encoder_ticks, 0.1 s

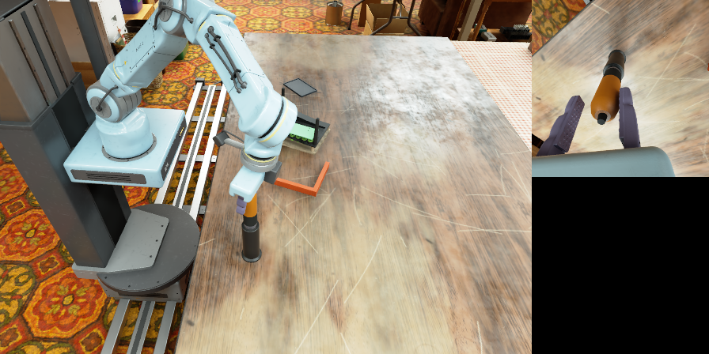R joints 16 42 -39 76 -8 95 -66, 494 -352 960, -16 5 -99, 30 95 0, 46. Torso joints 429. Base. Camera 569 -882 1508, -6 72 -69, 100 9 0
2235,2528,1604,2909,1953,3124,1300,46,429,0,0,2048

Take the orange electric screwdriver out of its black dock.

2234,2538,1609,2930,1975,3085,1312,46,429,0,0,2048
